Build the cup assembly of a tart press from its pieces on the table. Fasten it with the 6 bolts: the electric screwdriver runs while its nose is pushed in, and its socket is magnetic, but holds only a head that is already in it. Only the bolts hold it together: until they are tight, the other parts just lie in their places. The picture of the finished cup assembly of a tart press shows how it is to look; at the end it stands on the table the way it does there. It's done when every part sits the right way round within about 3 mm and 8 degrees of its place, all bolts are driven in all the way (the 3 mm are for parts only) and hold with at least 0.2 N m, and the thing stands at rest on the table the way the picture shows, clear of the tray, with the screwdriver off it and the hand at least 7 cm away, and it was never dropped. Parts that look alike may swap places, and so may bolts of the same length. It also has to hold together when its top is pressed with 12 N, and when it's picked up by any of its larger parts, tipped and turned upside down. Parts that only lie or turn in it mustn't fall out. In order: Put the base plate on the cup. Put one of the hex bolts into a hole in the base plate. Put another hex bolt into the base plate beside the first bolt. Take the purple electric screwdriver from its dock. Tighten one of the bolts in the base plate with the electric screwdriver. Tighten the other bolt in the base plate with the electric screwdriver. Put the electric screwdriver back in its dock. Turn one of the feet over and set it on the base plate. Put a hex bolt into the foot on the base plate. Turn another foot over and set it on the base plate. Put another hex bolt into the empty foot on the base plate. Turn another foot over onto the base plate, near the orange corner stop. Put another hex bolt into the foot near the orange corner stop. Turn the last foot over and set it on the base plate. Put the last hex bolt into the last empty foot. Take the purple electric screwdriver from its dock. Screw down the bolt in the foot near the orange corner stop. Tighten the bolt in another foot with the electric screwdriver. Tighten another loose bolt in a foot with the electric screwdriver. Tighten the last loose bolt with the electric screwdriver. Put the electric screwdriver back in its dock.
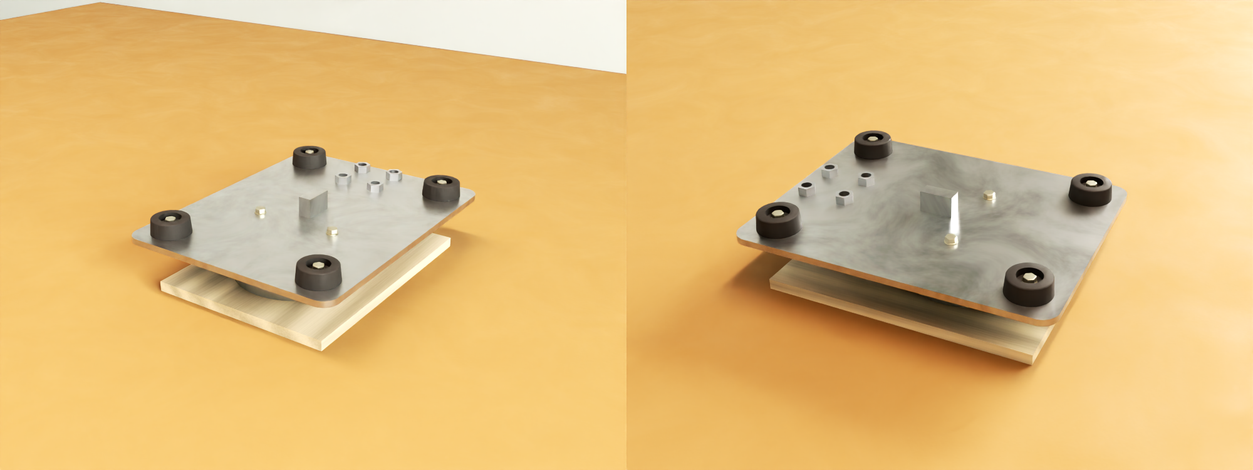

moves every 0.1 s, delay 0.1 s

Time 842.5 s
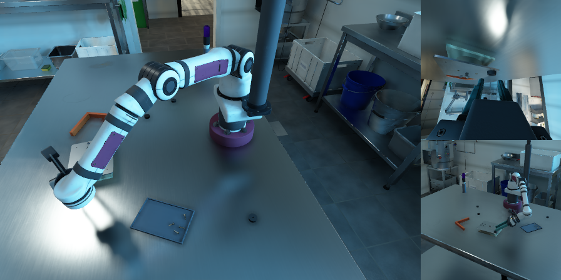C543 R397632355444554563425498434032

hold
hold
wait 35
R504500499499501499500
R510500497497502498484
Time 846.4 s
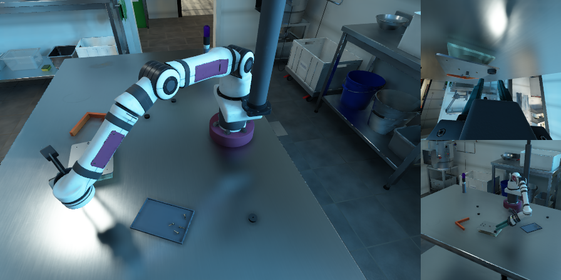C543 R397632355444554563425498434032

R521501494493503496500
R532502491490504495500
R541502489487506493500
R548502487485508491500
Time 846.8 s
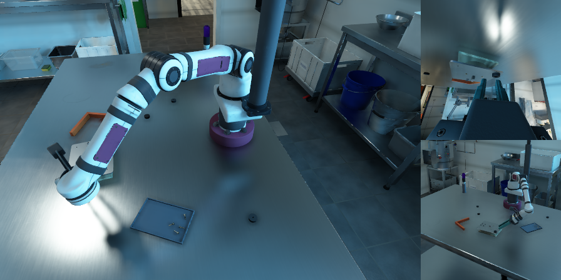C543 R405632353449562560422496437016

R552503486483509490500
R554504485483509490500
R553505484483508490500
R553505483483508490500
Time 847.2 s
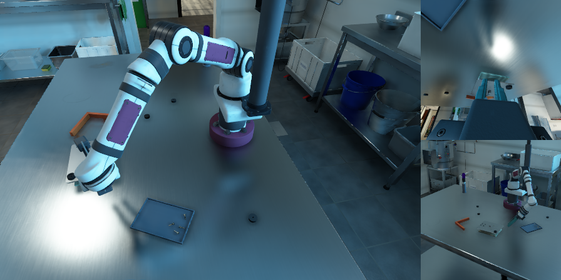C543 R425633347463579548415493447016

R552506482483509490500
R551507483483509490500
R552508484483509490500
R552509485483508490500
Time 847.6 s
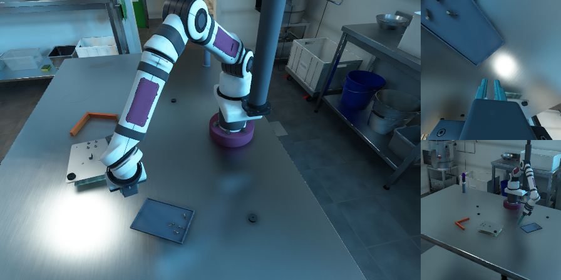C543 R447636340478593531409492458016

R552510484483508490500
R551510483483508490500
R547510484484508490500
R541509486486507491500
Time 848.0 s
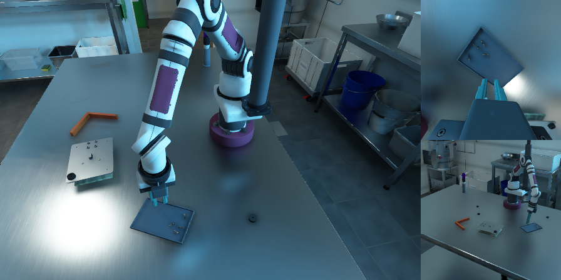C543 R468640334492599510405495470016

R530507489489505493500
R520505492493503496500
R511503496496502497500
hold
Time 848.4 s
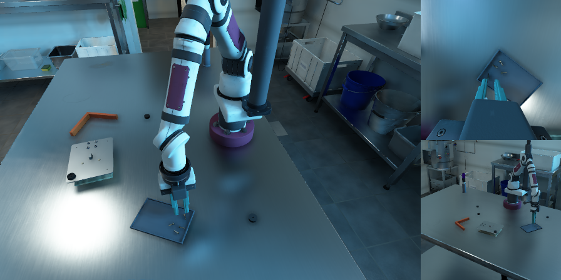C543 R481643329501600495403500477016

hold
hold
hold
hold
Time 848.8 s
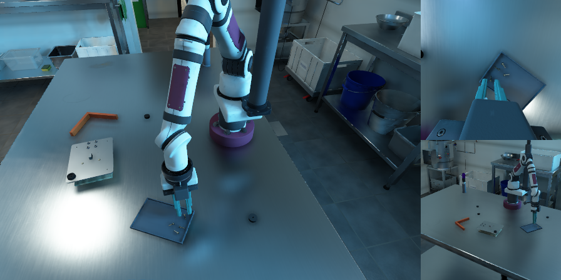C543 R482643329503600493402501478016

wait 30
R500500500500500500484
R501501500501500500500
R501501501502500501500
R502502501503500501500
